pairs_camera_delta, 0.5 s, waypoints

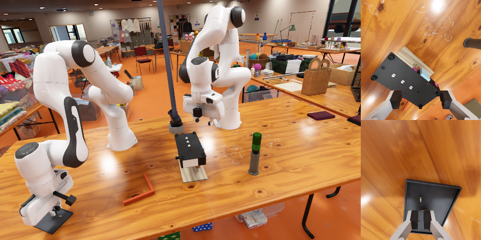R -482 348 775, 7 90 43, -22 44 -87, 9. L 108 6 933, 12 88 45, 78 20 -59, 60. Camera 651, -7 -90 -43

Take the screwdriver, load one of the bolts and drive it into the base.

R: position x=+0 y=+0 z=+0 grip=+1 | L: position x=+161 y=-9 z=-83 rotation rx=-3.8 ry=-27.9 rz=-12.4
